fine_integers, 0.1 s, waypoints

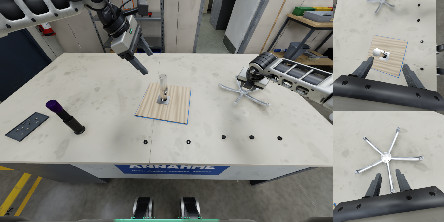R 607 -413 118, 43 -37 -82, -64 -76 0, 40. L 531 73 292, 21 -46 -86, -94 13 -30, 80. Base. Head 0 50. Camera 117 0 507, 64 0 -77, 0 -100 0
60706,-41335,11767,26465,-9651,8199,3995,53121,7259,29186,18387,-22599,7643,8000,0,0,0,15,8728

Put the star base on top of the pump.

61457,-41329,9327,26485,-9565,8250,3995,55717,8154,25709,20383,-18779,8577,8000,59,-5,-2,3,8589
